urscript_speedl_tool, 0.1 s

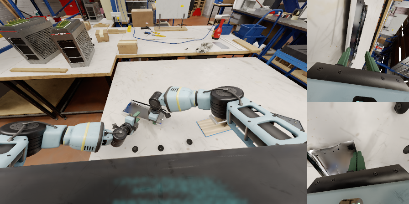R 9 623 352, -4 99 -11, -36 -12 -92, 1. L -103 582 373, 34 41 85, 15 -91 38, 44. Base. Camera 663, 0 76 65, 100 0 0

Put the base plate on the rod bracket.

speedl(in_tool([0.003, -0.014, -0.065, -0.52, -0.02, 0.02]), a=5) # right
rq_move(254) # right
speedl(in_tool([0.003, 0.003, 0.001, 0.00, -0.04, 0.02]), a=5) # left
rq_move(152) # left
set_base([0.000, 0.000, 0.00])
